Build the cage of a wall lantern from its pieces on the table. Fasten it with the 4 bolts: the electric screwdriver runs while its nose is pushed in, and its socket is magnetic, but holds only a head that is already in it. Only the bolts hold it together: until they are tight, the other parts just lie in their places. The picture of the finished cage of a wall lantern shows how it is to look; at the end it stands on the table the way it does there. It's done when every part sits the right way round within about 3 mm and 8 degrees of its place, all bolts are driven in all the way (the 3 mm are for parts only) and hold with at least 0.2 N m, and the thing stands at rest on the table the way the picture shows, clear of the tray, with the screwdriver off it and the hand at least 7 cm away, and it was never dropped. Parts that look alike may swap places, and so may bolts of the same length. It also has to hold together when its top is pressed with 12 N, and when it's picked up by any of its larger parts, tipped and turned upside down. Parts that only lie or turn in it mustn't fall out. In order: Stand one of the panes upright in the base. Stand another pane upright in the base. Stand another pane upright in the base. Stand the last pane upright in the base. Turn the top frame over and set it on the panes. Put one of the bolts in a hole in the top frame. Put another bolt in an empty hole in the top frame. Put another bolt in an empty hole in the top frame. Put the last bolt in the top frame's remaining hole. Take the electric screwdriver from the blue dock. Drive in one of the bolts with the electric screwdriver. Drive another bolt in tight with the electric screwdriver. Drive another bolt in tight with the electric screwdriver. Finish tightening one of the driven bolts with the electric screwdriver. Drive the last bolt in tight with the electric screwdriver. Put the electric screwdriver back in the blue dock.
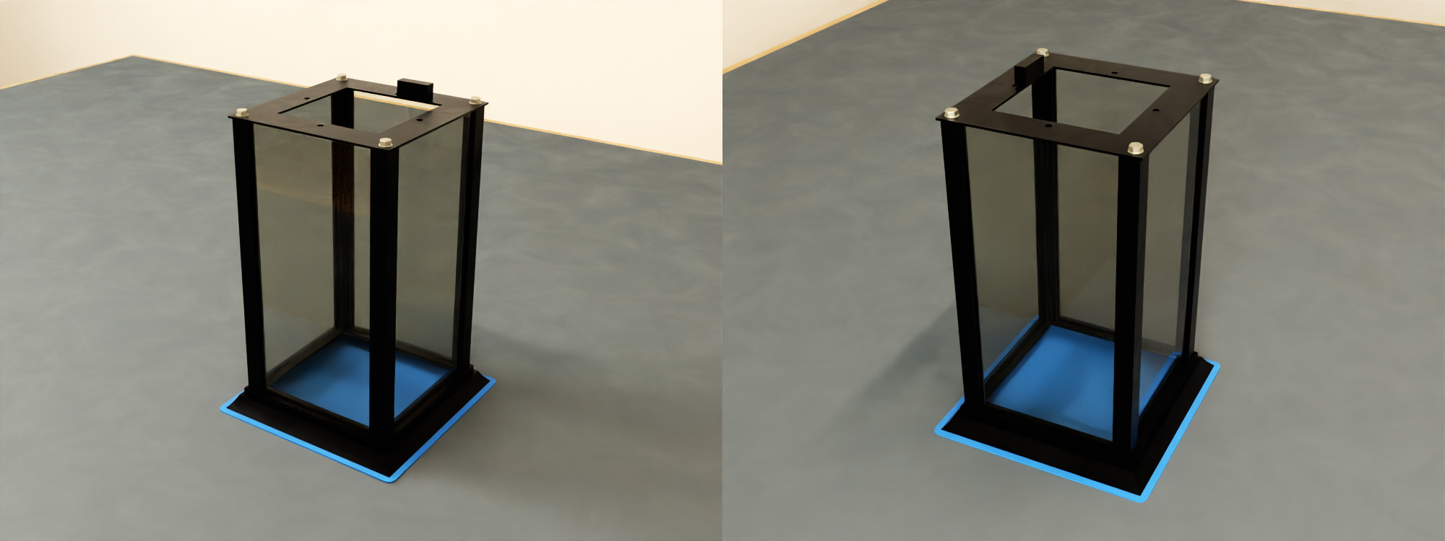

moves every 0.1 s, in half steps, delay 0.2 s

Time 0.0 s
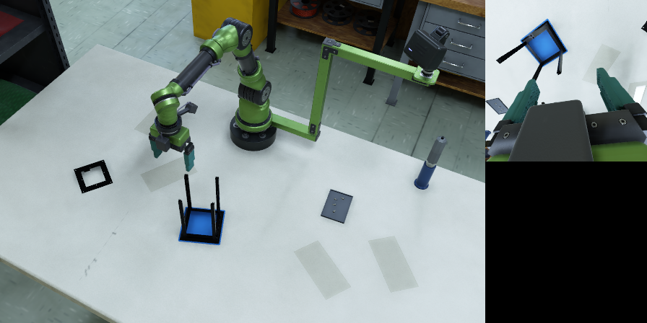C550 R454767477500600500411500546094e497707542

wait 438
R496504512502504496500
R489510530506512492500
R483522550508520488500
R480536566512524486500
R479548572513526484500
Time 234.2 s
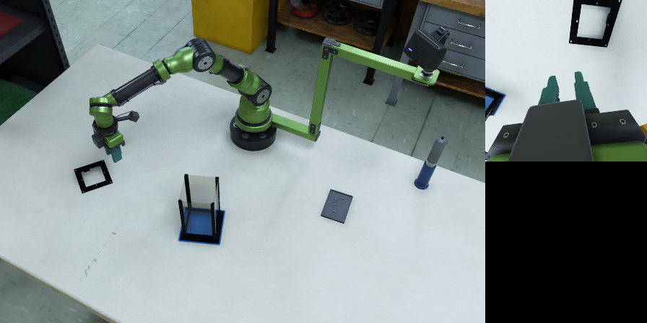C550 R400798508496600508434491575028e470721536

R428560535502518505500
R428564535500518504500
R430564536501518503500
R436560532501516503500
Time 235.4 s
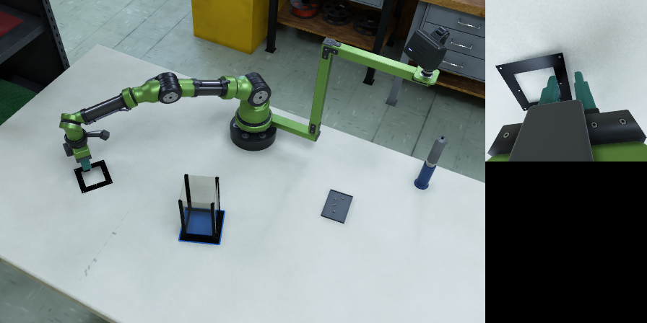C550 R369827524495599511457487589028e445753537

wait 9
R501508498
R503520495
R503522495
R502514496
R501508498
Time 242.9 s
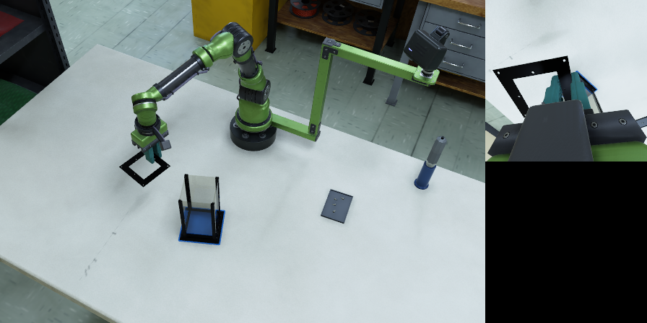C550 R439780490498600505569498572018e497708537

R589486458496546500500
R588490455496546498500
R588494455496546498500
R590500456498548499500
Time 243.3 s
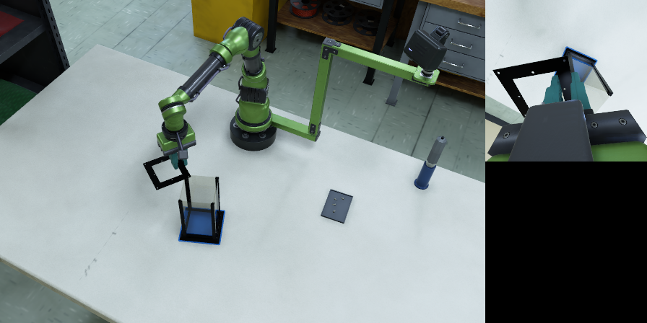C550 R459776481499600503590499544018e505706541

R590506456498548499500
R588512460496546498500
R580520467496542498500
R557530477498528499500
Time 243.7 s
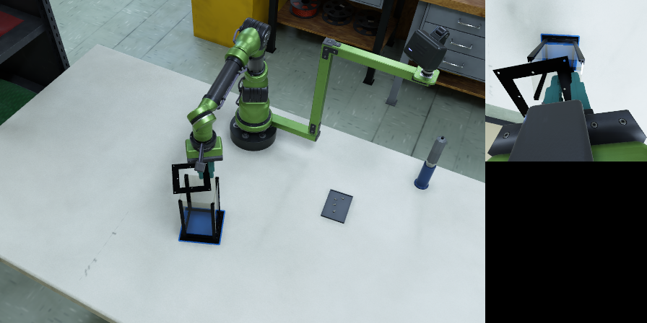C550 R479777471500600501600499509018e510706540

R531534487499516497500
R513526496
R503514499500502500500
R498506499
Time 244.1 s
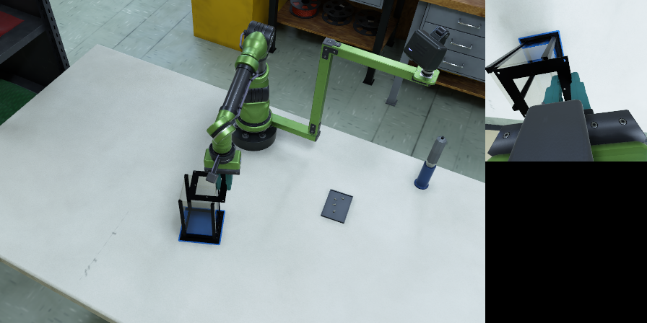C550 R489783467502600500600498490018e513706538

hold
R499500502
hold
hold
hold
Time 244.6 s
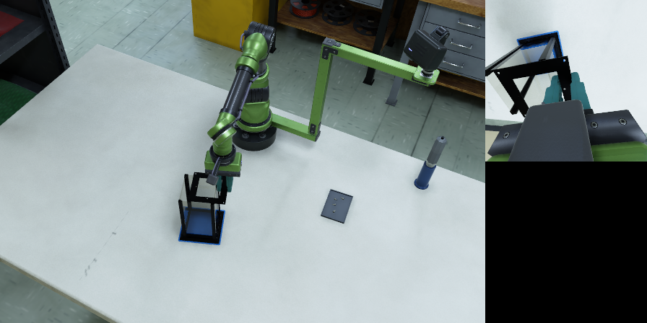C550 R490784467502600500599498490018e513707538

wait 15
R500502500
R503508499
R504510500
R504508500
R503506499498500499500
R501504498
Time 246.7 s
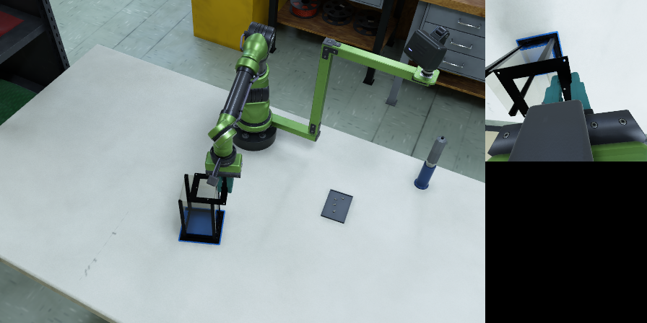C550 R490786467502600500599498490018e513707538

R500502500
R500502500
hold
hold
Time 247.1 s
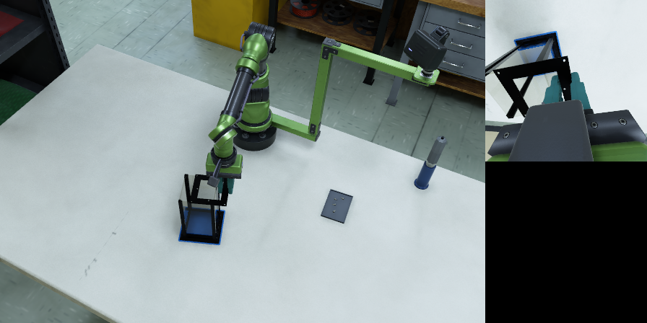C550 R490787467502600499599498490018e513707538

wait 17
R500500500500500500514
R500500500500500500509
hold
hold
hold
hold
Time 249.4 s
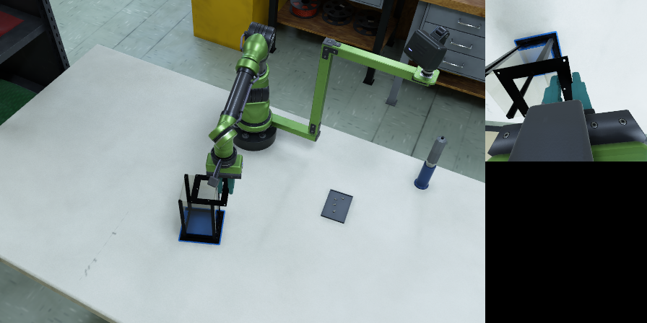C550 R490787467502600499599498490027e514707537

hold
R498486499501498503500
R497466501501494507500
R501456503502484517500
R504458502507472530507
R505462498509466539500
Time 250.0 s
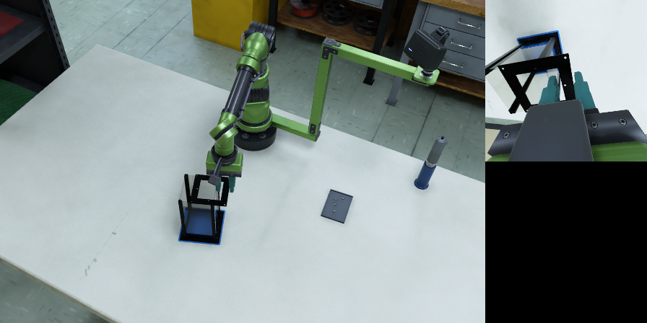C550 R490783467499600500600501492027e514706539

R507468499511464539500
R506472501514464539500
R504476500518466539500
R504482500520468540500
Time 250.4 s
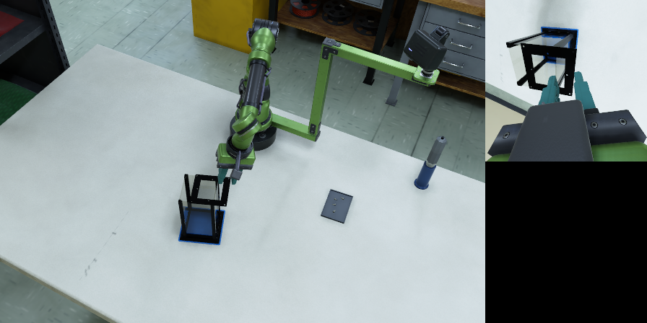C550 R491775467473596503595526517030e517705541

R506488501523468539500
R506492501526470538500
R507496499527472539500e515510479
R507502499530472538500
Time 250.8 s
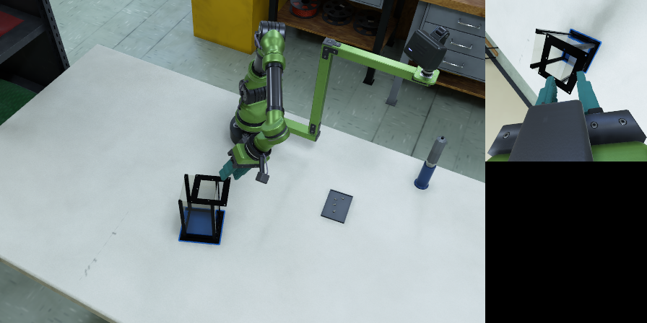C550 R492771467445583506576547545034e522706540

R504504500532476539500e516514472
R508508502533478537500
R506514501534480538500e520522465
R510520498536482539500
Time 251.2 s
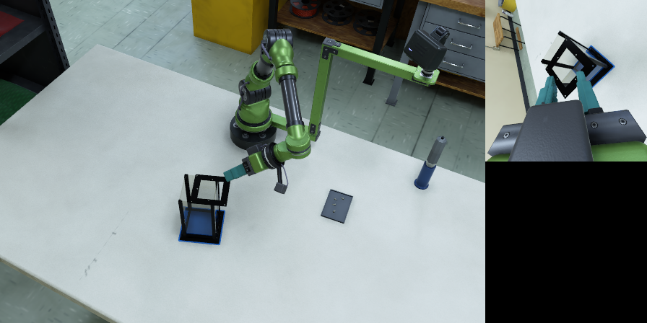C550 R494771467422562509549552570034e526709534

R510524498537486537500e524534454
R512528499538488535500
R513534500540490536500e532546451
R516540499540492536500e532556447
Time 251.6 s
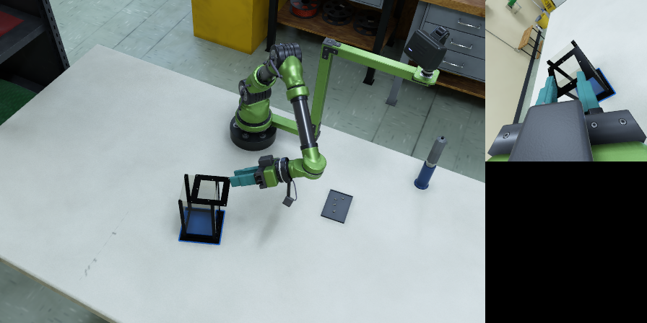C550 R496775467407534510524540588034e531715526

R514546498540496536500e535566446
R508548497538500535500e534570448
R497548501535500532500
R483532502523500521500
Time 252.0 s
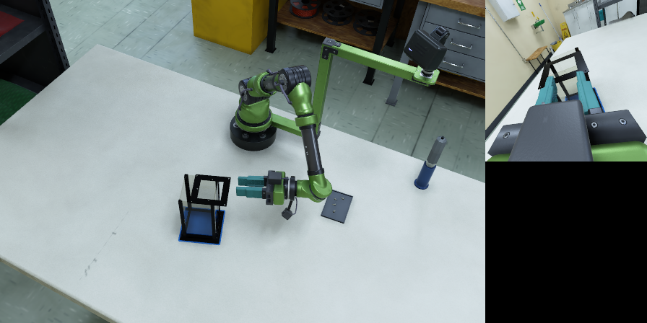C550 R500784466401504510511516598034e539727514

R470510502509500509500
R472500501
hold
hold
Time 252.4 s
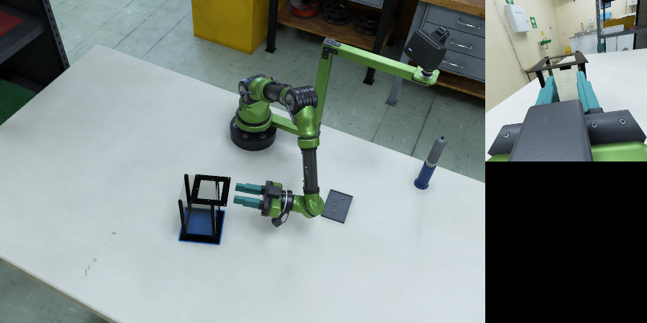C550 R497791467401486510510500600034e542737508

hold
hold
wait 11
R493498501500500500503
R480498503
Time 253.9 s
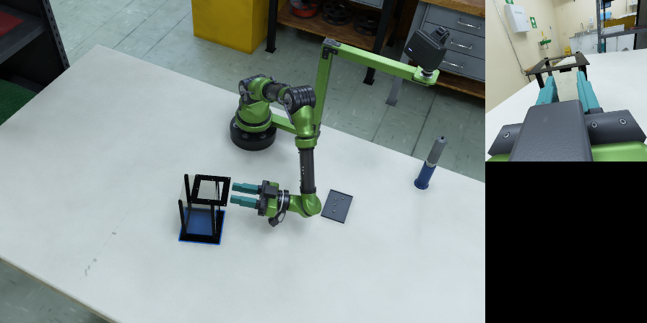C550 R495790467401486510510500600034e541737508

R473498504
R474498502500500500497
R479498502
R487498503
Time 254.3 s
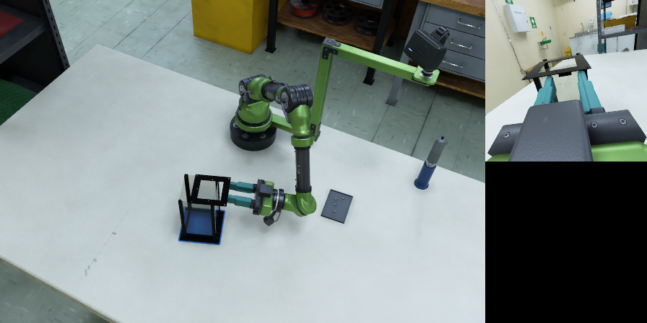C550 R490790467401486510510500600037e539735508

R495498502
R496500500
R496500500
hold
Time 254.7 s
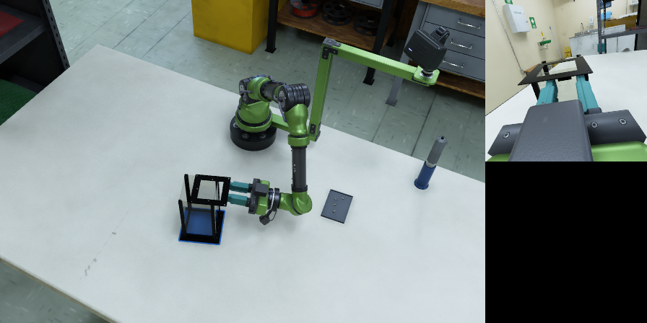C550 R488790468401486510510500599032e537734508

hold
R500500500500500500491
hold
hold
hold
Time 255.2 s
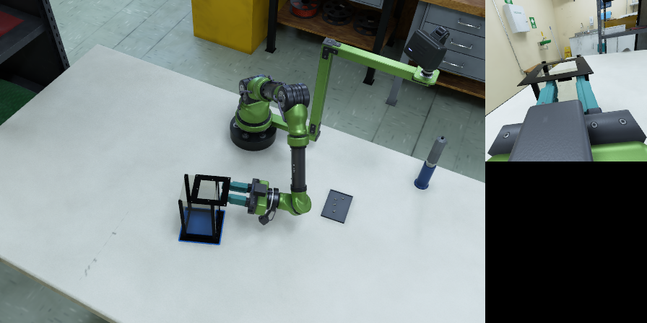C550 R487790468401486510510500599032e537734507

R500500500500500500491
hold
hold
hold
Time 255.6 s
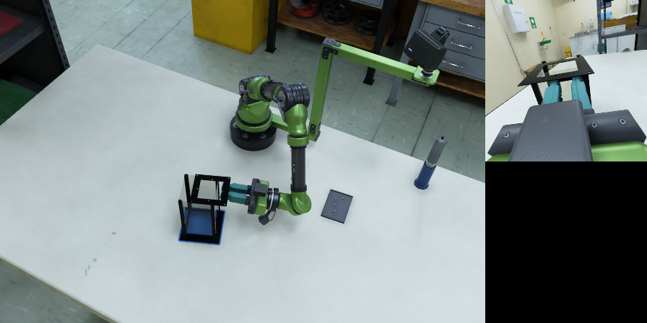C550 R487790468401486510510500599019e537734507

R500500500500500500491
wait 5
R500486500504500500500
R501464498512500499500
R499452497529500497500
R494450495547500495500
R492456494559500494500e492468525
R493460492563502496500
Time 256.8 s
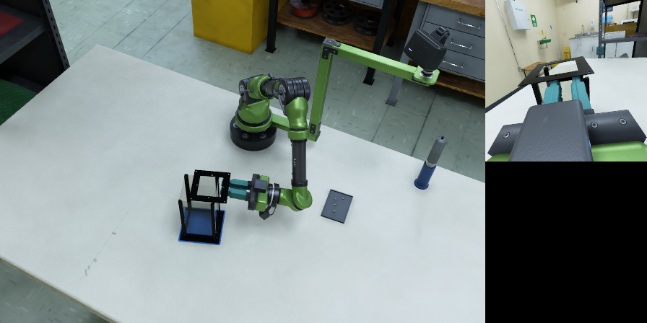C550 R487783468401486508510489599019e537730511

R495466493564500494500
R496470495564500494500e482472522
R493474496564500494500
R494476495564500494500
